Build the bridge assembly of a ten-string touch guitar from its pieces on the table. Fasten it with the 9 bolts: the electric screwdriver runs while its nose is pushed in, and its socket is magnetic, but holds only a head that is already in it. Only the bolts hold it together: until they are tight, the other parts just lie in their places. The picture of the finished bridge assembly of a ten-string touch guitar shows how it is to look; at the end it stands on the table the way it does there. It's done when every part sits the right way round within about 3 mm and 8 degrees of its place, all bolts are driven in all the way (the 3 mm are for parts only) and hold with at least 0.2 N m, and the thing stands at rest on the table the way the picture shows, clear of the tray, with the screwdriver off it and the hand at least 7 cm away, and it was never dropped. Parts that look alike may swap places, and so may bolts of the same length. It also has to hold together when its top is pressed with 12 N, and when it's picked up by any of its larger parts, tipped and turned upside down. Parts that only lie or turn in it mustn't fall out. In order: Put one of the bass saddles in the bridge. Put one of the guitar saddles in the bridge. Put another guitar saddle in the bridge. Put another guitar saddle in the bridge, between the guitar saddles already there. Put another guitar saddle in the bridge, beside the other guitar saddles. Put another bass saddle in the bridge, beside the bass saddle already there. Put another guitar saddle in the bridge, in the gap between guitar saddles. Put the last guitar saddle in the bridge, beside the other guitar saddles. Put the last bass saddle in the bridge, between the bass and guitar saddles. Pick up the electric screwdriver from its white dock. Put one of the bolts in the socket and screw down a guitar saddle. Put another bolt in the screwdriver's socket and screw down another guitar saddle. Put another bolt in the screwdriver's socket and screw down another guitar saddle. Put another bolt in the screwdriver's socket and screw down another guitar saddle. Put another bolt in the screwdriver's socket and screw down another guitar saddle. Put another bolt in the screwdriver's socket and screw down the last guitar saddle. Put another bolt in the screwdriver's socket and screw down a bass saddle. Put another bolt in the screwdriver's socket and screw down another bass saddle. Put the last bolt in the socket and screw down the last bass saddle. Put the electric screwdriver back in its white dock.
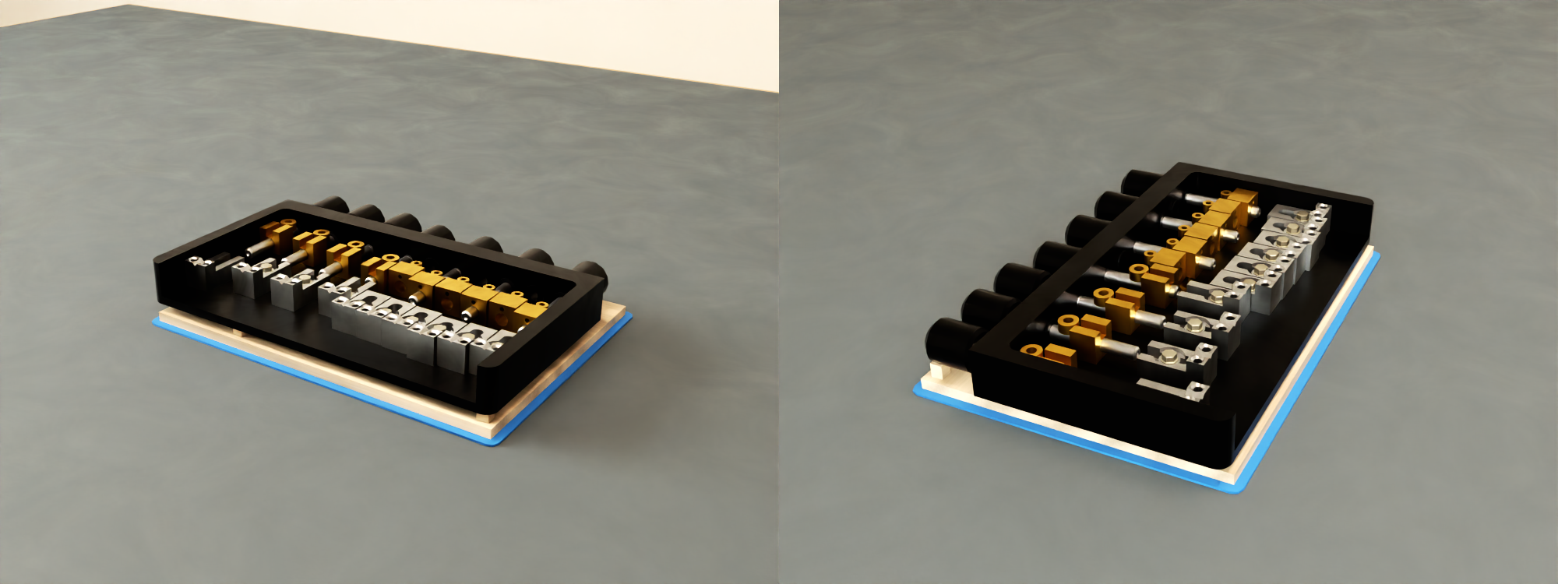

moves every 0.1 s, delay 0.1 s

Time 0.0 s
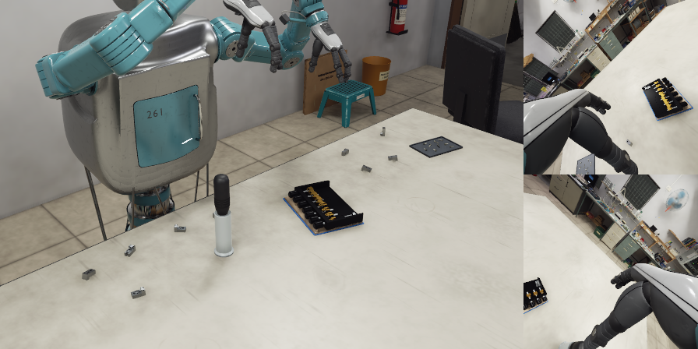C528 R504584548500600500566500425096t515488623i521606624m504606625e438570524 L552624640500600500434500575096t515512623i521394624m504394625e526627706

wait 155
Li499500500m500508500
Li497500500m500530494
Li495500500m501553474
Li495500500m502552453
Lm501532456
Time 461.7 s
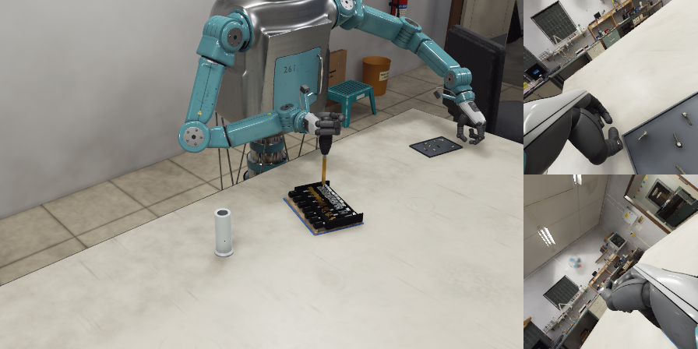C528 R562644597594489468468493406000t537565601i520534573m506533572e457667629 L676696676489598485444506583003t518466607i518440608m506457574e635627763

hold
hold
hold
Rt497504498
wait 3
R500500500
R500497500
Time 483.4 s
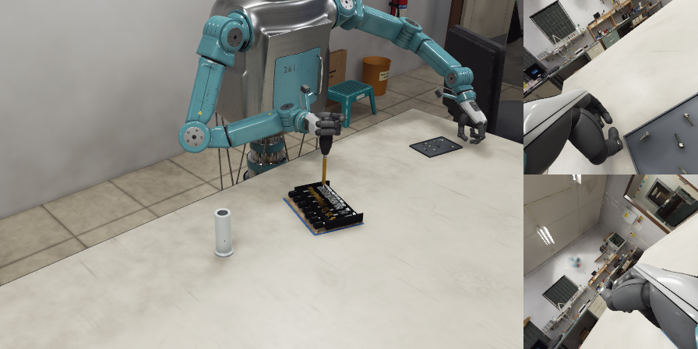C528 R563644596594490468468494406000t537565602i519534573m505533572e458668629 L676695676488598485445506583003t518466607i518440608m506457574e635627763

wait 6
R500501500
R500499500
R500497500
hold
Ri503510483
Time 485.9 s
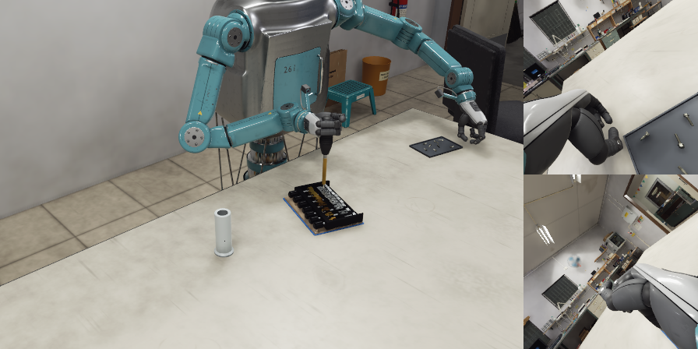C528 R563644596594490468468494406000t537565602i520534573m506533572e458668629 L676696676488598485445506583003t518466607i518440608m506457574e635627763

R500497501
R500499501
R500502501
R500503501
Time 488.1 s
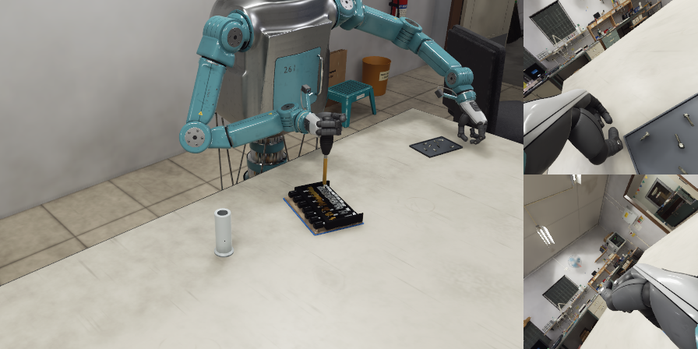C528 R563644596594489468468494406000t537565602i519534573m505533572e458668630 L676696676488598485445506583003t518466607i518440608m506457574e635627763

L500500500
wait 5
Rt497504497i503510483
R500499500
R500497501
R500496501
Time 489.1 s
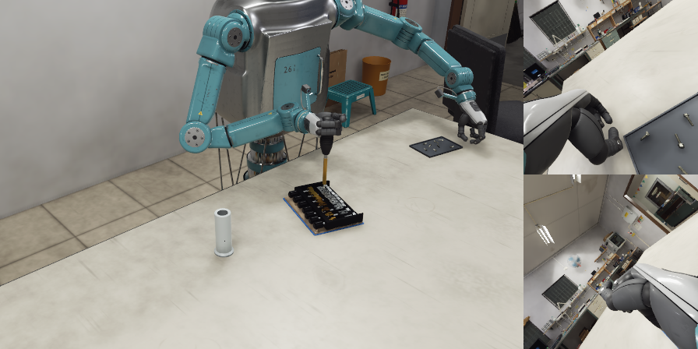C528 R563644596594490468468494406000t537565602i520534573m505533572e458668629 L676696676488598485445506583003t518466607i518440608m506457574e635627763

R500497502
R501500501
R501503501
hold
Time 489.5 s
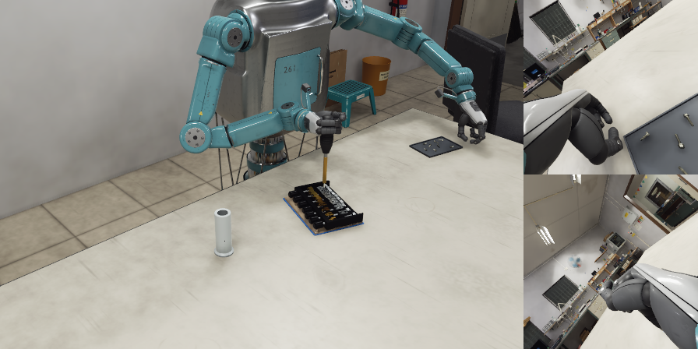C528 R563644597594489468467494406000t537566601i520534573m505533572e458668630 L676695676488598485445506583003t518466607i518440608m506457574e635627763

R500501500
R500501500
Rt497504499
hold
hold
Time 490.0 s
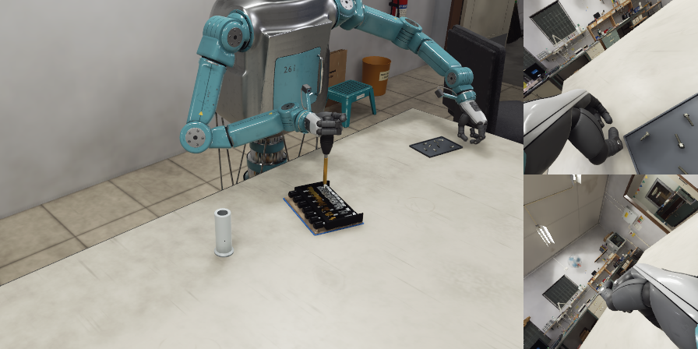C528 R563644597594490468468494406000t537565602i520534573m506533572e458668630 L676696676488598485445506583003t518466607i518440608m506457574e635627763

Rt497504498
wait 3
R500500500
R499498500t497504497e500498496
R499497500
R498497500
R498499501
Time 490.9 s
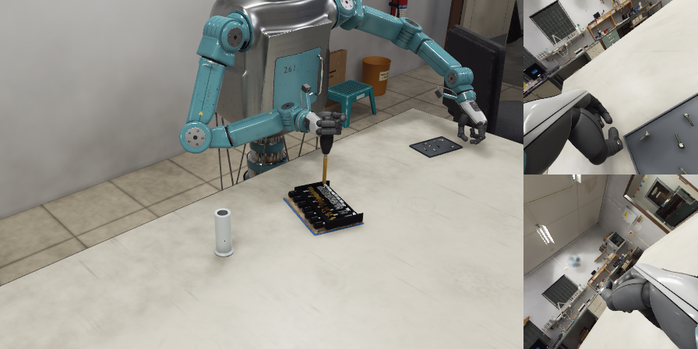C528 R563644597594490468468494406000t537565602i520534573m506533572e458668629 L676696676488598485445506583003t518466607i518440608m506457574e635627763

R498501501
R499502500
hold
hold
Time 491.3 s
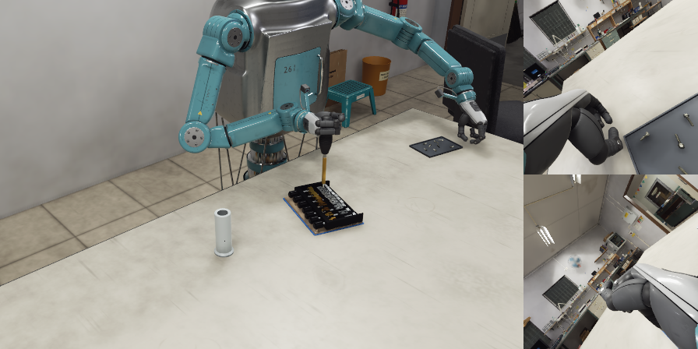C528 R563644597594489468468494406000t536565601i520534573m506533572e458668629 L676695676488598485445506583003t518466607i518440608m506457574e635627763

Ri502510483
hold
hold
R500501500
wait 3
R500500500t498504499
R500498500
R500497499
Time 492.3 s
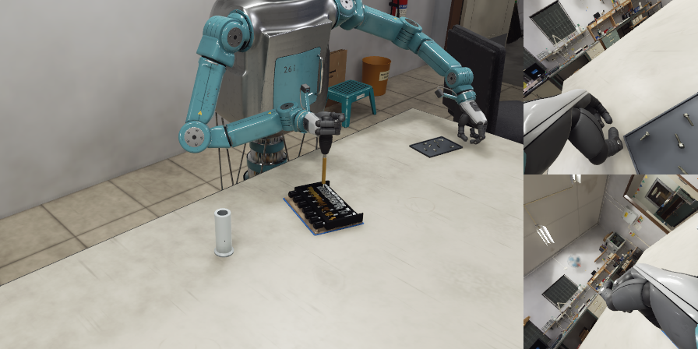C528 R563644597594490468468494406000t536565601i519534573m506533572e458668629 L676696676488598485445506583003t518466607i518440608m506457574e635627763

R501497499
R502499499
R502502499
hold
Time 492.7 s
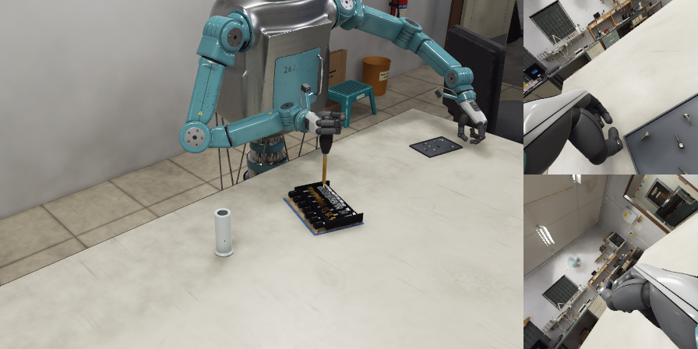C528 R563644597594489468468494406000t537565602i519534573m505533572e458668629 L676696676488598485445506583003t518466607i518440608m506457574e635627763

R500501500t497504497
Ri503510483
hold
R500501500
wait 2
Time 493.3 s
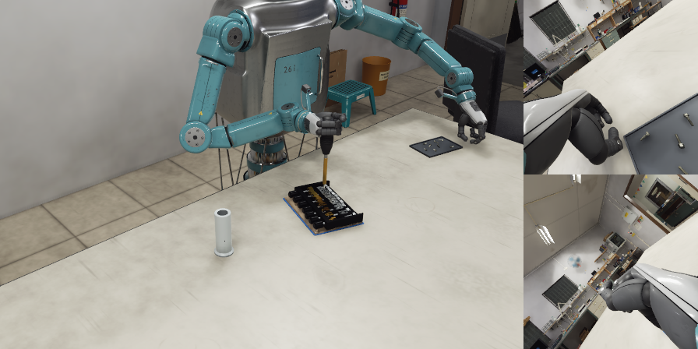C528 R563644597594490468468494406000t537565601i520534573m506533572e458668629 L676696676488598485445506583003t518466607i518440608m506457574e635627763

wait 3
R500500500
R500498500
R499496500
R498496500
R497499501
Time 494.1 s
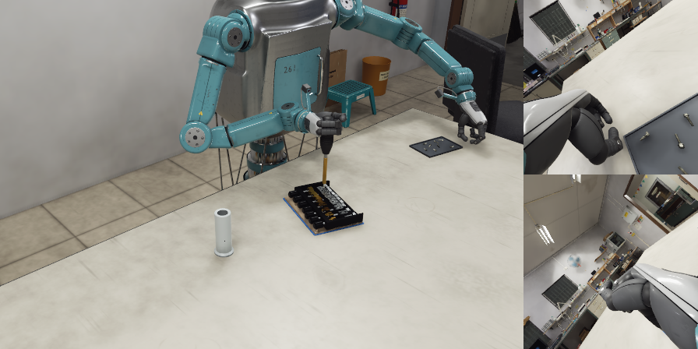C528 R563644597594490468468494406000t537565601i520534573m506533572e458668629 L676696676488598485445506583003t518466607i518440608m506457574e635627763

R498502500
R500502500
R501501500
hold
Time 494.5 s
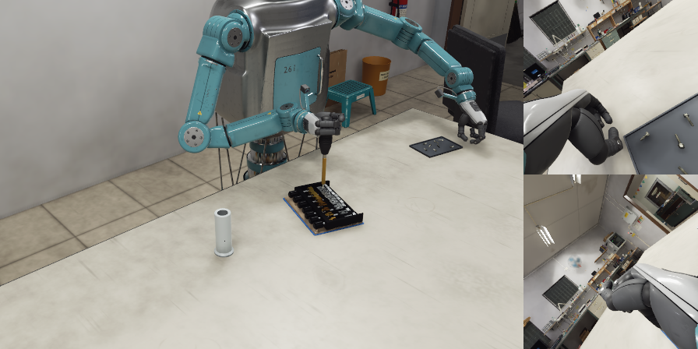C528 R562644597594489468467494406000t537565601i520534573m506533572e457668629 L676695676488598485445506583003t518466607i518440608m506457574e635627763

hold
hold
hold
Ri502510483
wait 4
R500498500
R500497500
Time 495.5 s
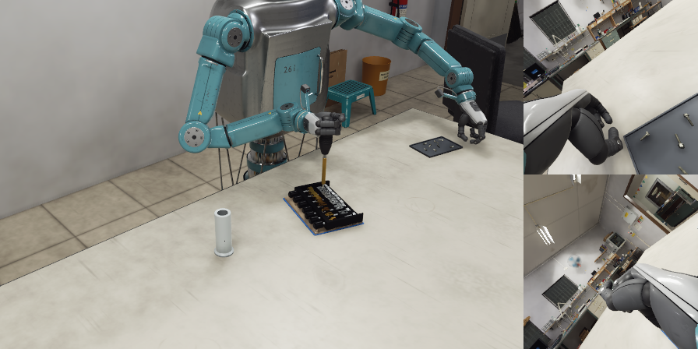C528 R563644597594490468468494406000t537565601i519534573m505533572e458668629 L676696676488598485445506583003t518466607i518440608m506457574e635627763

R500496499
R501498498
R501502498
R501504499
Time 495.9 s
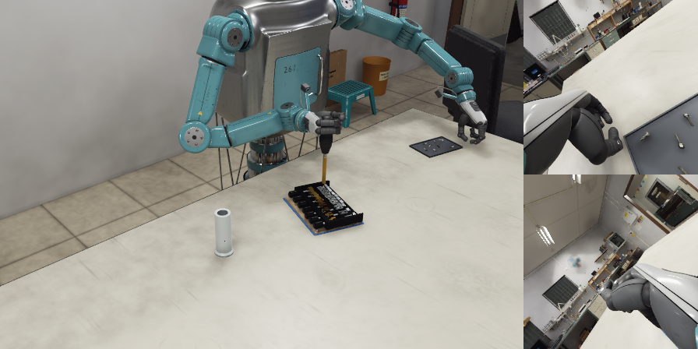C528 R563644596594489468468494406000t537565601i519534573m505533572e458668629 L676696676488598485445506583003t518466607i518440608m506457574e635627763

hold
R500502500
Ri503510483
hold
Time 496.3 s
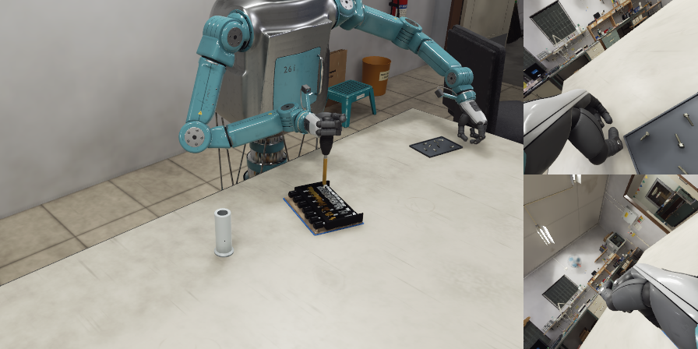C528 R563644596594490468468494406000t537565601i519534573m505533572e458668629 L676695676488598485445506583003t518466607i518440608m506457574e635627763

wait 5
R500500500
R500498500
R499494500
R499489502
R499488503e501498496
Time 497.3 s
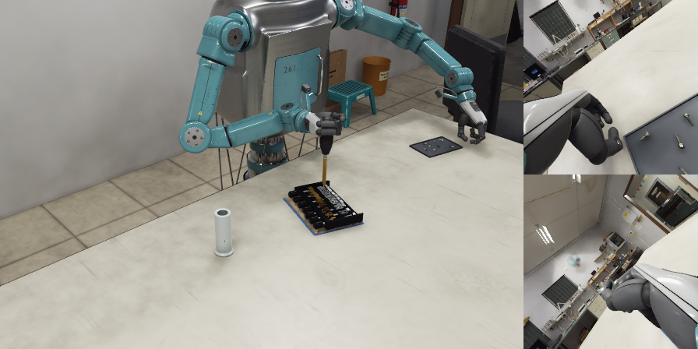C528 R563644596594490468468494406000t537565601i520534573m506533572e458668629 L676696676488598485445506583003t518466607i518440608m506457574e635627763

R499492502
hold
hold
hold
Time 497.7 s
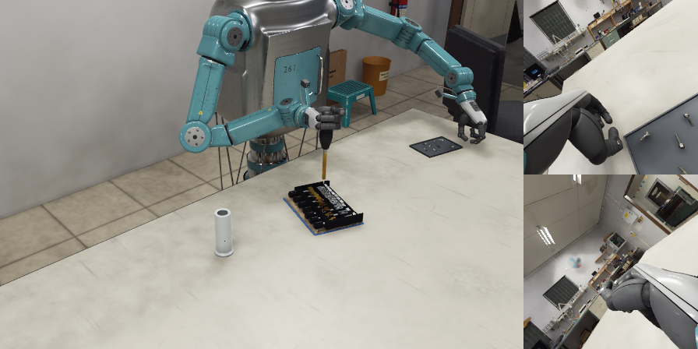C528 R563640597594489468468494406000t537565601i520534573m505533572e458667628 L676696676488598485445506583003t518466607i518440608m506457574e635627763

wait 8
Ri502510483
hold
hold
hold
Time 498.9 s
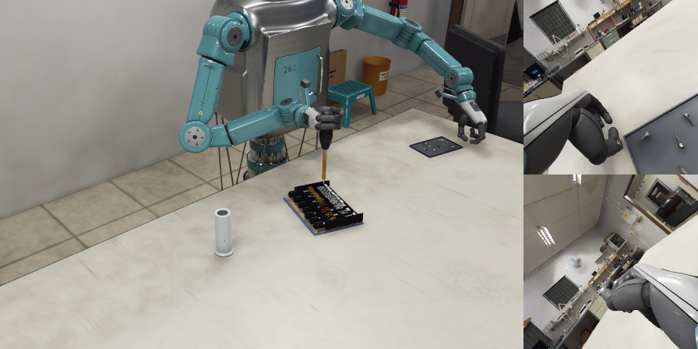C528 R563640597594489468468494406000t537565601i519534573m505533572e458667628 L676696676488598485445506583003t518466607i518440608m506457574e635627763

hold
hold
hold
hold
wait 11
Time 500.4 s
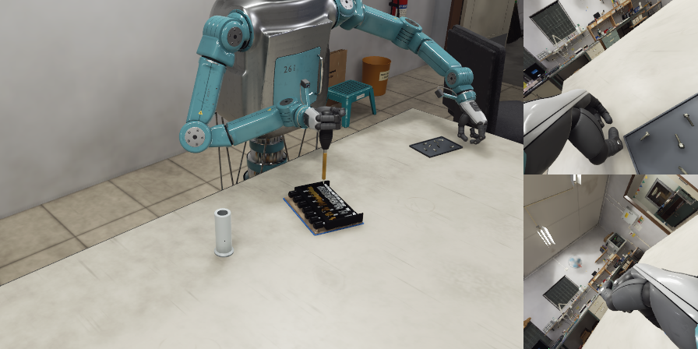C528 R563640597594489468468494406000t537565601i519534573m505533572e458667628 L676696676488598485445506583003t518466607i518440608m506457574e635627763

Ri503510483
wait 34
Rm500511486
hold
hold
hold
hold
hold
hold
hold
hold
hold
hold
hold
Ri502510484
hold
hold
hold
Rm501511485
hold
hold
hold
hold
Ri503510483
hold
hold
hold
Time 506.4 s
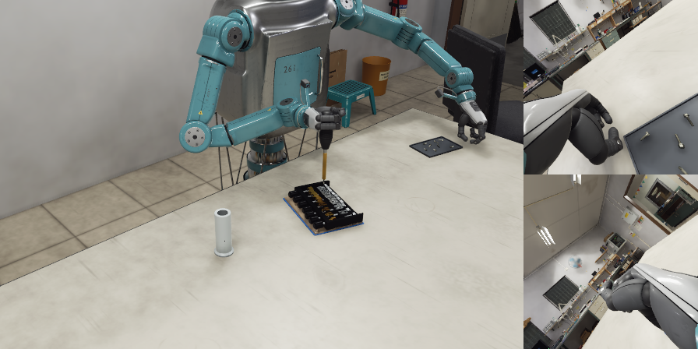C528 R563640597594489468468494406000t537565601i519534573m506533572e458667628 L676696676488598485445506583003t518466607i518440608m506457574e635627763

hold
hold
Rm500511485
hold
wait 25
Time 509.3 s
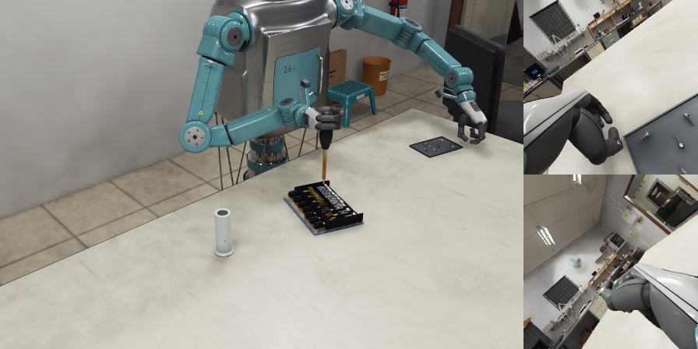C528 R563640597594489468468494406000t537565601i520534573m505533572e458667628 L676696676488598485445506583003t518466607i518440608m506457574e635627763

hold
hold
hold
hold
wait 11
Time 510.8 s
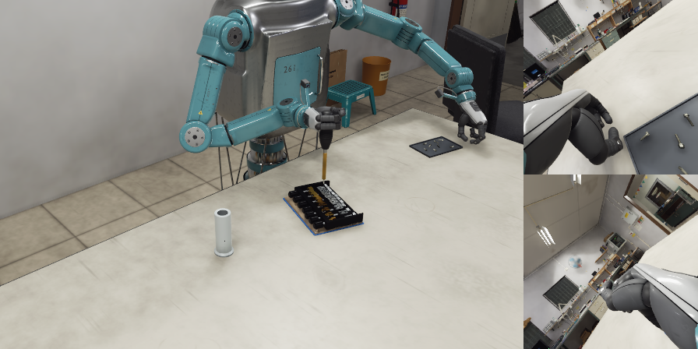C528 R563640597594489468468494406000t537565601i520534573m505533572e458667628 L676696676488598485445506583003t518466607i518440608m506457574e635627763

Rt497504498
hold
hold
hold
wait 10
